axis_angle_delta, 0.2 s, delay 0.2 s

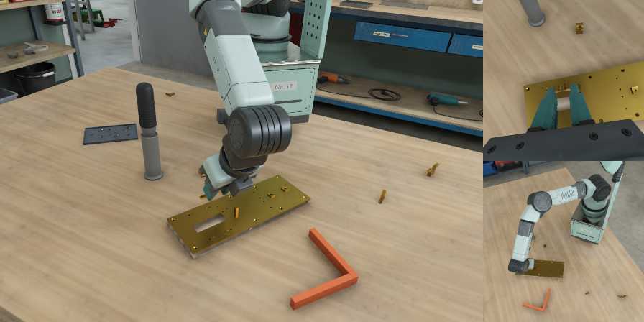R 255 412 83, 14 -54 -83, -96 -27 1, 23. Camera 400 960 506, -28 -80 -53, -95 31 4

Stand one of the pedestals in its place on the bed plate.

position: 2.6 -0.6 -3.0; rotation: -0.81 -0.42 0.40 4.7; gripper: 0.0
